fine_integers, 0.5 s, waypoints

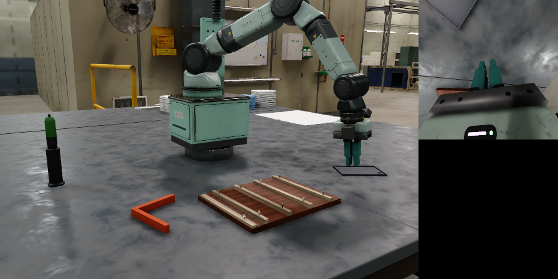R 522 198 79, 7 9 -99, 93 36 9, 11. Camera 1164 -663 371, -85 48 -22, 50 87 0
52227,19823,7938,17657,25882,1764,1072

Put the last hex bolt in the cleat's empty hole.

49722,34567,5932,17379,31591,5507,1072
